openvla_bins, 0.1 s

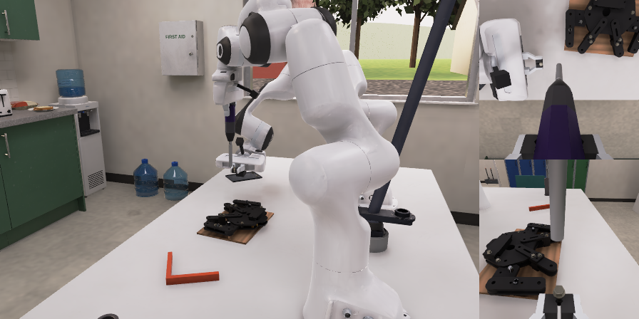R -16 41 1444, -33 42 -85, -94 -10 32, 3. L -35 -171 1333, -1 96 27, -34 25 -91, 34. Camera 545, -1 -96 -26

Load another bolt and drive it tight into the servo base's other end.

127 129 124 127 128 127 0 129 127 131 128 128 128 76
